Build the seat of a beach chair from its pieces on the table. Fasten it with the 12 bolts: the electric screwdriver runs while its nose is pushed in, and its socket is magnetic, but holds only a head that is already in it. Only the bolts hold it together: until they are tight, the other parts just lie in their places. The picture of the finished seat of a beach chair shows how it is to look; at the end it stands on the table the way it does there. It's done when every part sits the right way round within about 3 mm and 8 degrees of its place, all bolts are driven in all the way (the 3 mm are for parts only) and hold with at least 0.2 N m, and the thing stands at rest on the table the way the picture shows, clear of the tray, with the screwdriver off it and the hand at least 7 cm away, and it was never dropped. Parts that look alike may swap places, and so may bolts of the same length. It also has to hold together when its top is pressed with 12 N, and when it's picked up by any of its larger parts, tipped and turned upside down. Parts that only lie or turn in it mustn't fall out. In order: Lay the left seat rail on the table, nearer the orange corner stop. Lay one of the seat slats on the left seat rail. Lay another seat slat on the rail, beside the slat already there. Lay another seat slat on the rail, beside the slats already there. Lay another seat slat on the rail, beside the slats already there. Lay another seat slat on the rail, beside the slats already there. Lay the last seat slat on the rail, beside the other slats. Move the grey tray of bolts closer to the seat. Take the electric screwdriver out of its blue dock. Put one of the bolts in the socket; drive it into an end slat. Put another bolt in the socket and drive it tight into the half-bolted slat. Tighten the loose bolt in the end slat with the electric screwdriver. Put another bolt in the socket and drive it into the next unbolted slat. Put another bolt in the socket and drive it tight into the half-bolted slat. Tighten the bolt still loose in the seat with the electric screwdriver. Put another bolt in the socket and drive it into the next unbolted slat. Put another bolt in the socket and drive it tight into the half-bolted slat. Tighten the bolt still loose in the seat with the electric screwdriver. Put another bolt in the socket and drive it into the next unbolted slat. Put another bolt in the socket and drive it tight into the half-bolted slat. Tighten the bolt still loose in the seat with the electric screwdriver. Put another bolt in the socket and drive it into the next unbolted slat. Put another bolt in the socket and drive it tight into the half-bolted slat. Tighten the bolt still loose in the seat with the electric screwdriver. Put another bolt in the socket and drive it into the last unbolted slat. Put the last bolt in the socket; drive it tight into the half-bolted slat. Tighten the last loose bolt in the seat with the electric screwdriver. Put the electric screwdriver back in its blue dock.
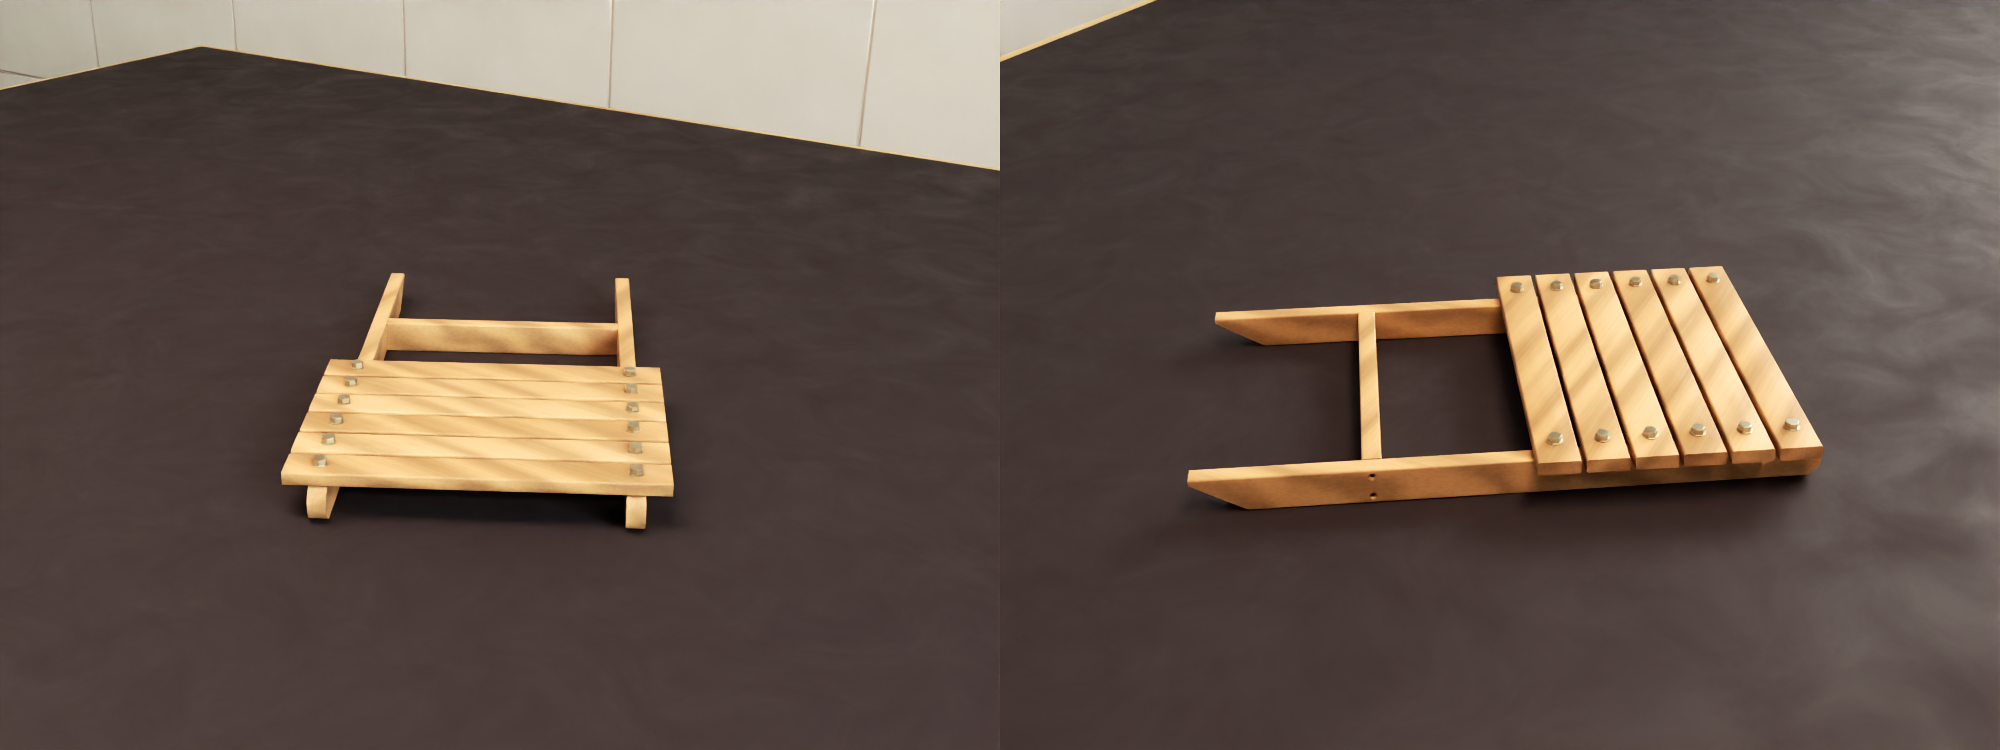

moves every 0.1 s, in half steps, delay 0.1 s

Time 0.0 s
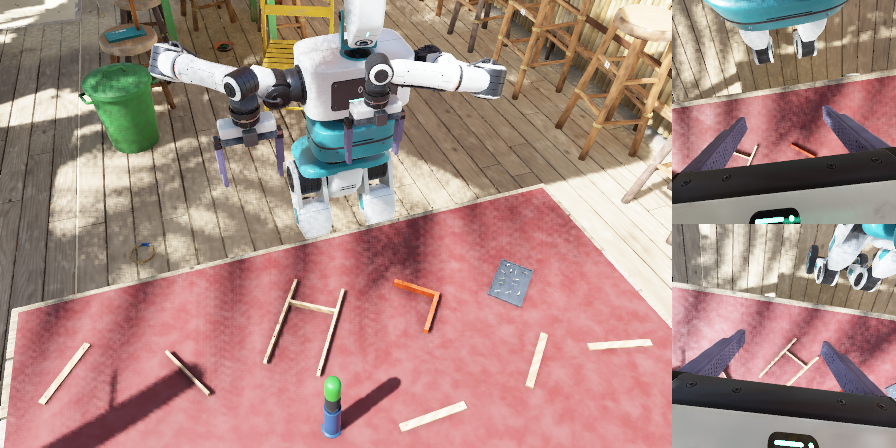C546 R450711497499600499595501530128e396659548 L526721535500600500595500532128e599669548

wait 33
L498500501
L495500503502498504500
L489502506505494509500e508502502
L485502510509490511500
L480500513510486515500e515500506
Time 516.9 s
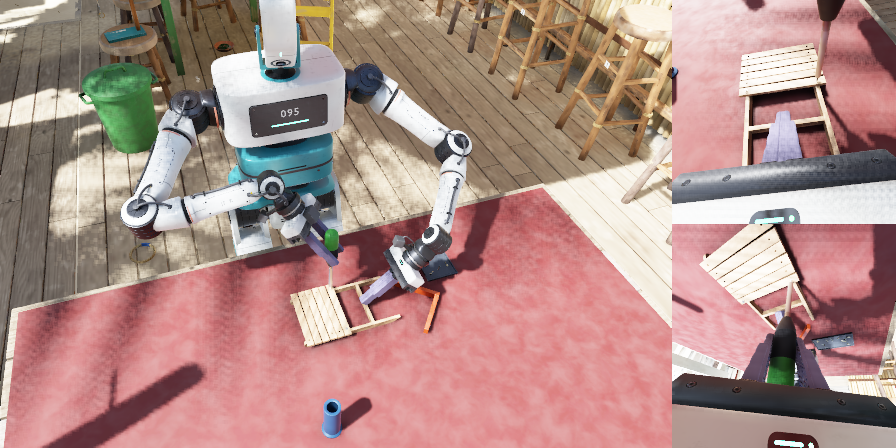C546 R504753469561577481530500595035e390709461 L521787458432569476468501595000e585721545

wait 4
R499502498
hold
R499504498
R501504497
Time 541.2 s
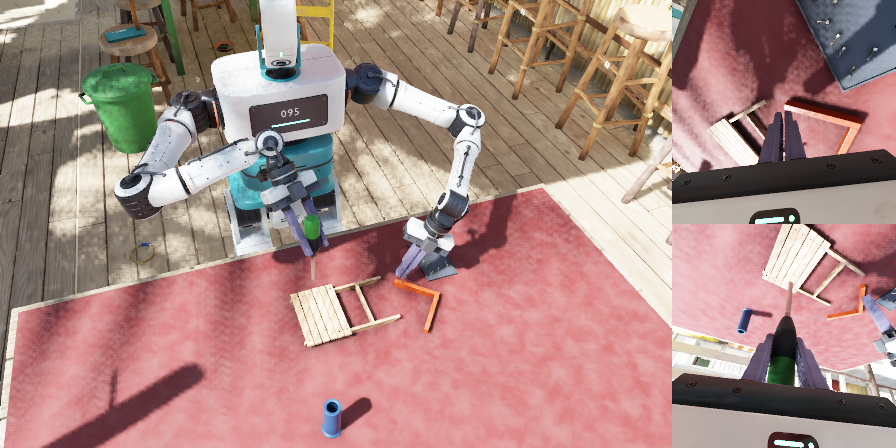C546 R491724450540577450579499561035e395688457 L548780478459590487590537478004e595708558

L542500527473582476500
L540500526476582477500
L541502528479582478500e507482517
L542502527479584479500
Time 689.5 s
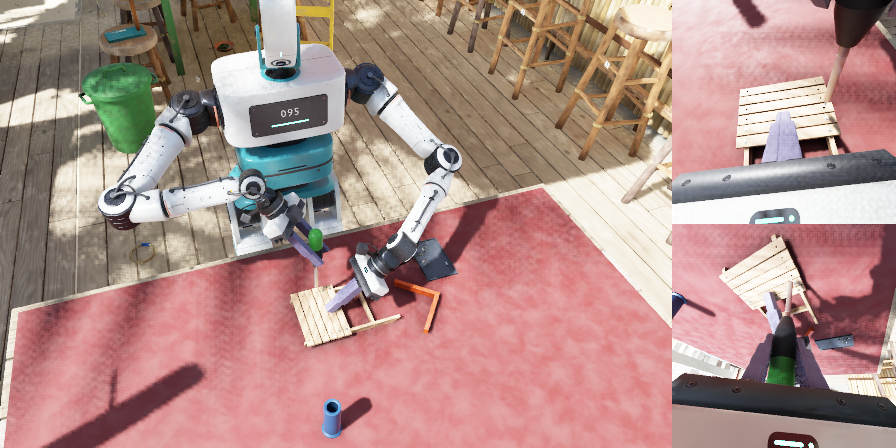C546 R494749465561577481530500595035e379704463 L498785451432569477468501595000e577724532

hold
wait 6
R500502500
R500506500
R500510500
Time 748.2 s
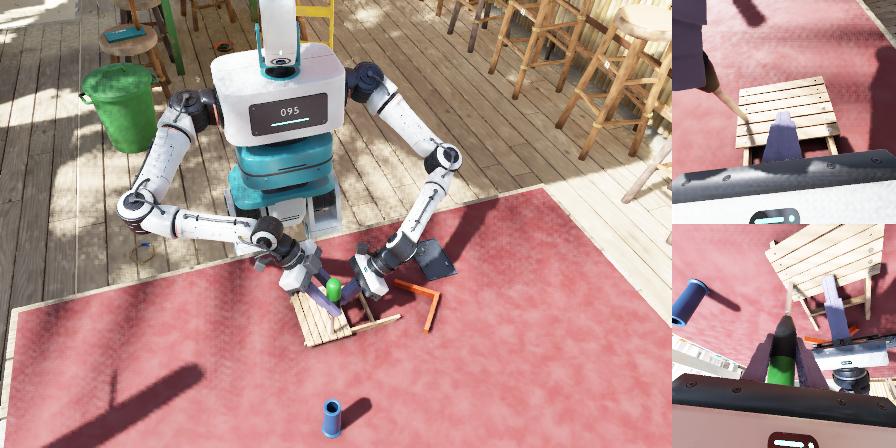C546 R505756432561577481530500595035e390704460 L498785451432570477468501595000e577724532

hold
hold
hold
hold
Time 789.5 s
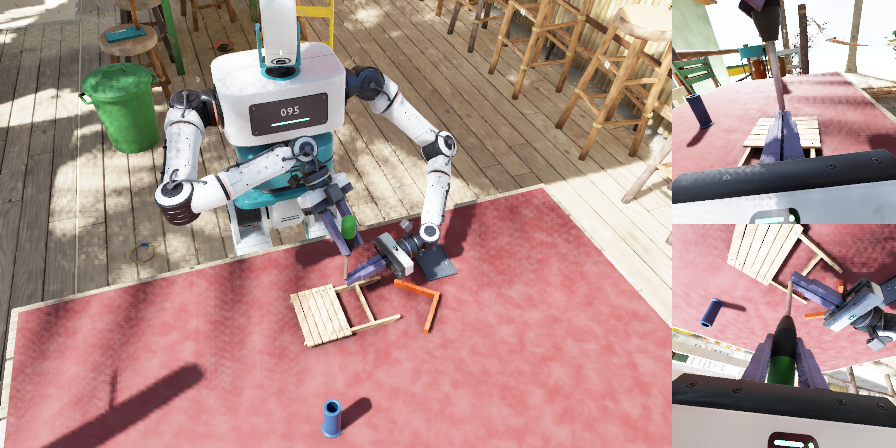C546 R513732458546576455570500572035e414692456 L509768461413514453452499588001e580736563

R503498505500468500500 L498500501500524500500
R503498505502468499500 L501502502500524500500
R503498505502468499500 L500502500499524498500
R503498505500468500500e469496501 L499502498501524497500
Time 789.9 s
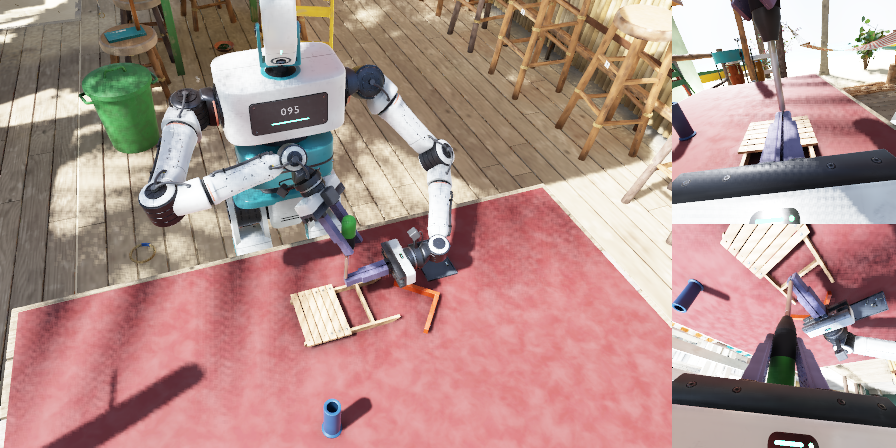C546 R514732459556577468550500587035e405693456 L509768461405514470470499595001e577736553

R501496506500468500500 L500500500502524499500
R501496506500468500500 L500500500500524500500
R501498506500468500500 L500502500499524498500
R500498504500474500500 L498502501499522498500
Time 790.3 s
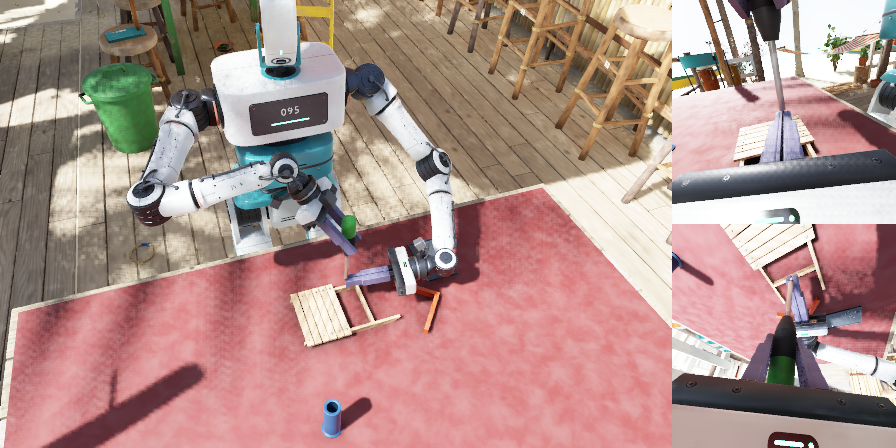C546 R514732461562576482527500596035e399693456 L509768461402514489488499599001e572735540

R499498503502484499500 L500500500500518500500
R499498503500492500500 L500500500500512500500
L500500500
hold
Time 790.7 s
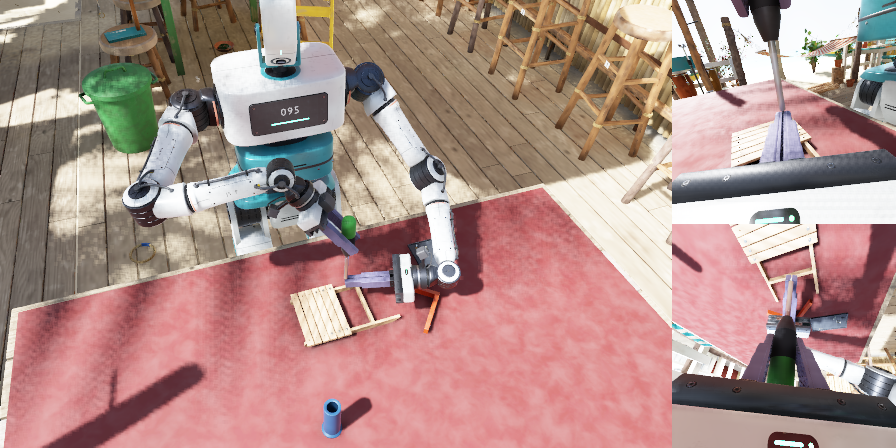C546 R514732461564577491514500599035e397693457 L509769461401514502502499600001e567732529

hold
hold
hold
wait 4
L500500500500502500515
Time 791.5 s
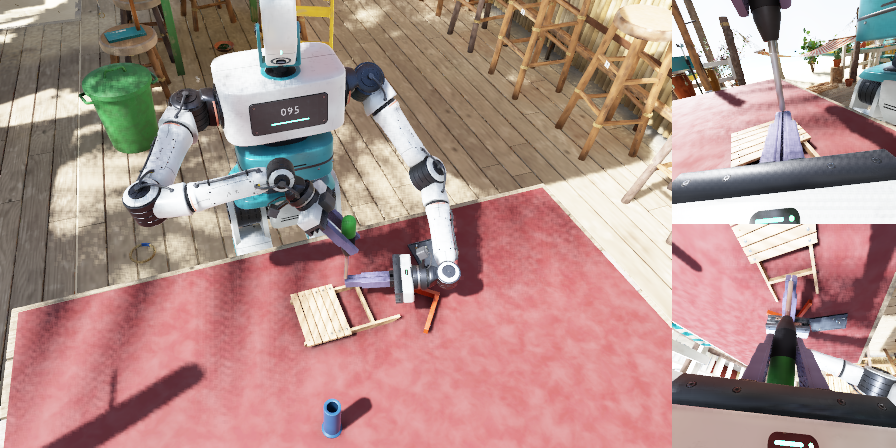C546 R514732461564577491513500599035e397693457 L509769461401514502502500600001e567732530

L500500500500502500513
hold
hold
hold
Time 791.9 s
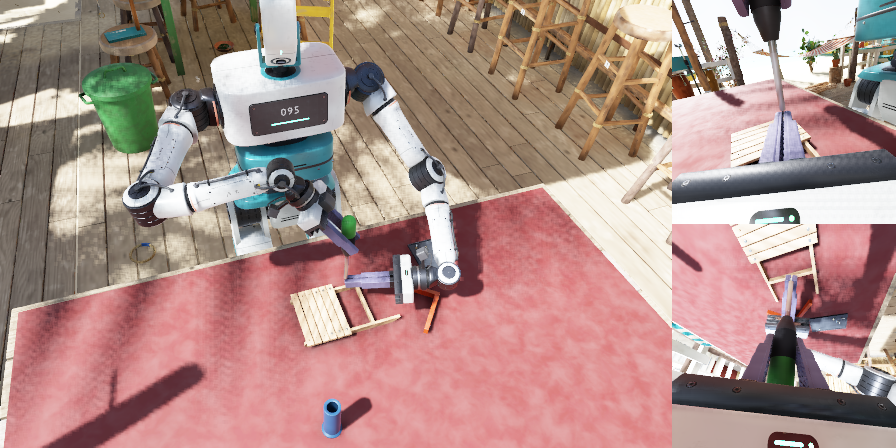C546 R514732461564577491513500599035e397693457 L509769461401514503503500600013e566732529

hold
hold
R494498501
R485498502
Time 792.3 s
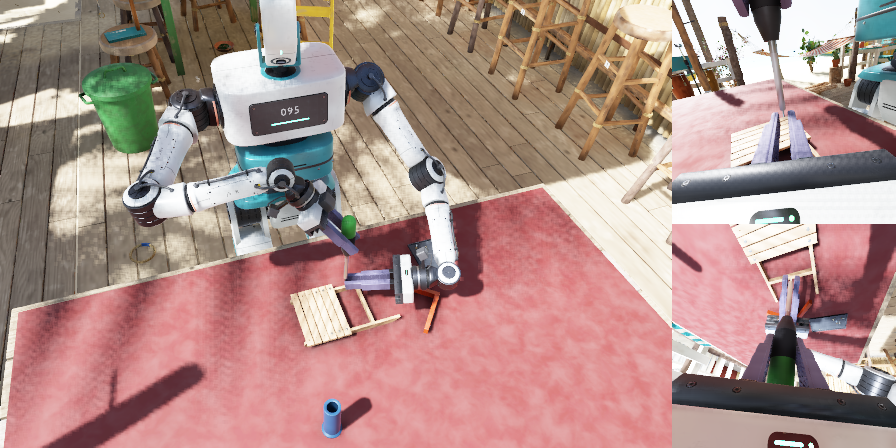C546 R514732461564577491514500599035e397693457 L509769461401514503503499600014e566732529

R469502501500504500500
R451506502500512500500
R438516504500518500500 L497502499501498497500
R431528508500520500500 L496502497502498495496
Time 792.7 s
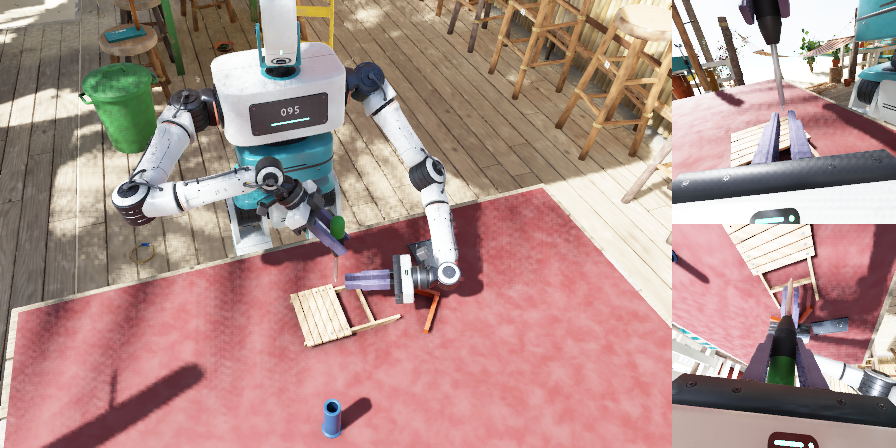C546 R506733461563576487520500598035e391694458 L509769461401514503503499600014e566732529

R434540509500516500500e439514522 L489508492502494483500
R441548510501510502500 L480516484503488469494
R455546506 L469526476507482455500e539472522
R471542505 L464530467508474443494
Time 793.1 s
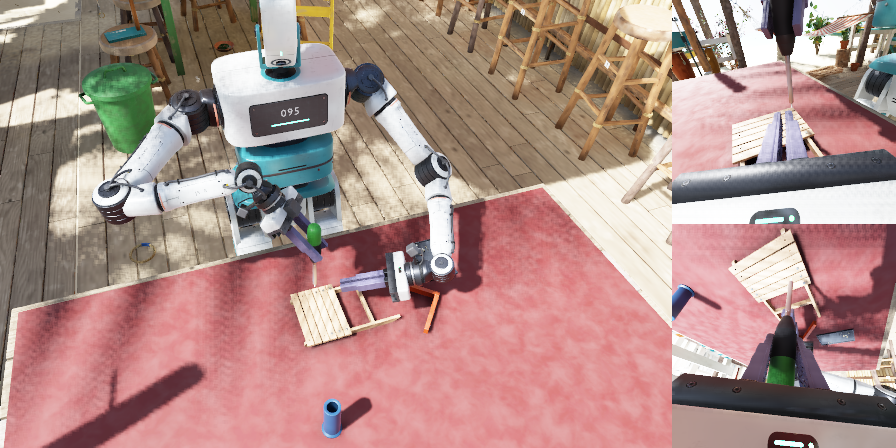C546 R492743463561577481530500595035e377698462 L505771458405532497496496600006e571731532

R483532502 L463534466507470442500
R494518501 L464536467504470450500
R498506501 L468534474499476464500
L472534481497484479500
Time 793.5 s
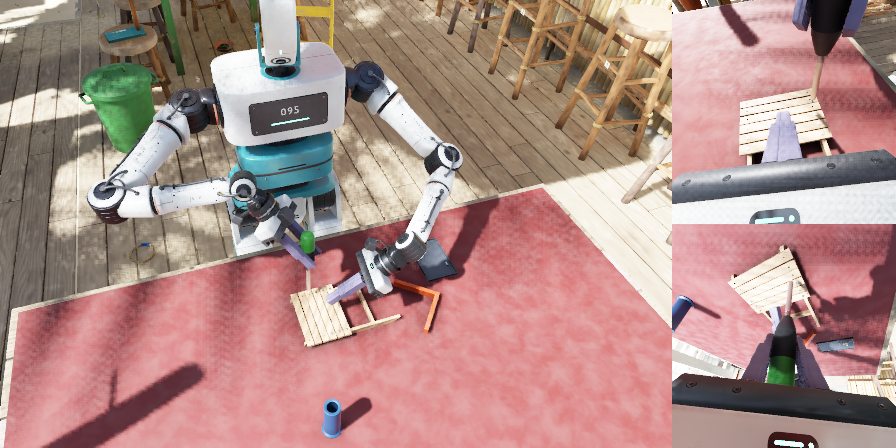C546 R489749463561577481530500595035e373701465 L497779451427566482474497597000e576723532

L479534491500492491500
L488530495501498497500
L497526499
L502518504
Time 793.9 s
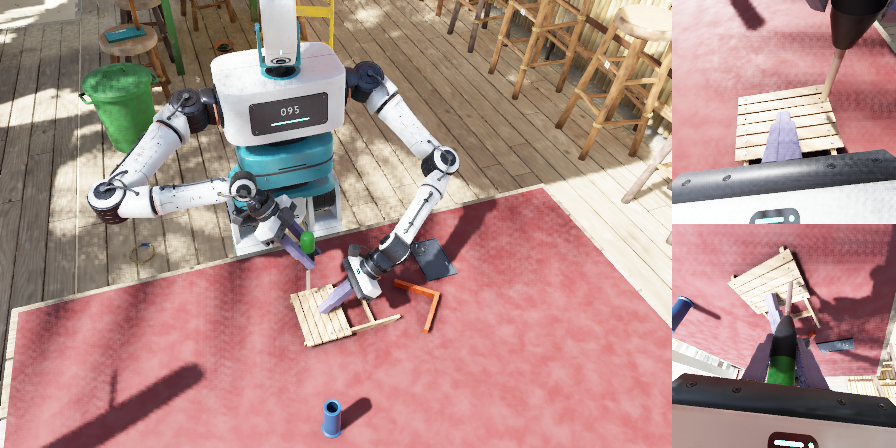C546 R489749463561577481530500595035e373701465 L493785449433571478469500595000e574723529

L504518507
L504520507
L504522507
hold
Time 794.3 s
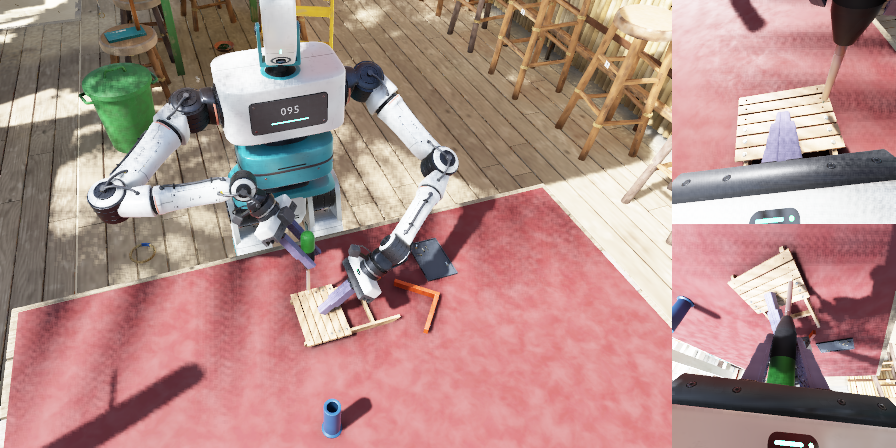C546 R489749463561577481530501595035e373701465 L493785449432569477469501595000e574724529

hold
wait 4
L504522507504500495500
hold
hold
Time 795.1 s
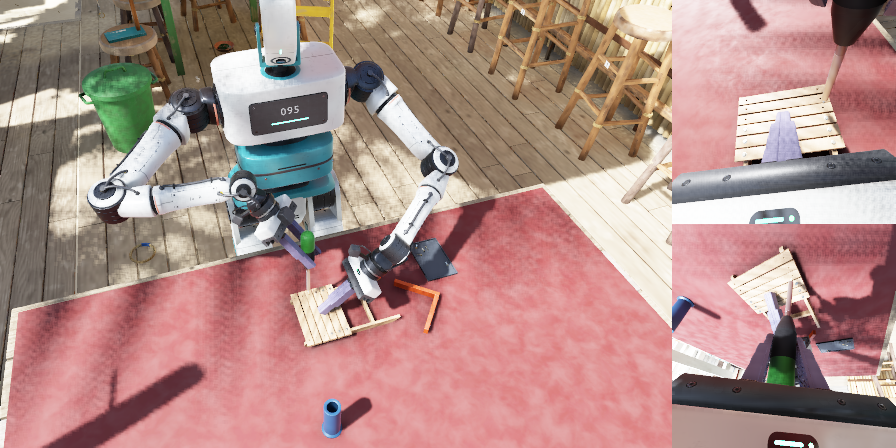C546 R489749463561577481530501595035e373701465 L493785449432569477469501595000e574724529

hold
hold
hold
hold
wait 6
